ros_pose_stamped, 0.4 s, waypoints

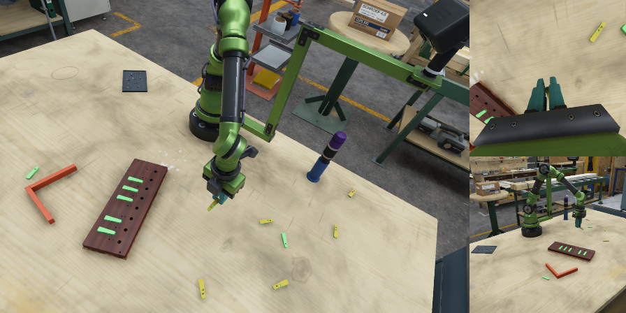R 291 229 852, -8 1 -100, 7 100 0, 12. Camera 654 378 1460, -62 -24 -74, -53 83 18
pose: {position: {x: 0.2911, y: 0.2291, z: 0.8517}, orientation: {x: -0.036, y: -0.999, z: -0.001, w: 0.041}}
gripper: {position: 0.0117}

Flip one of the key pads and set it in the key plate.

pose: {position: {x: 0.3248, y: 0.2219, z: 0.8628}, orientation: {x: 0.226, y: -0.962, z: 0.037, w: 0.152}}
gripper: {position: 0.0089}
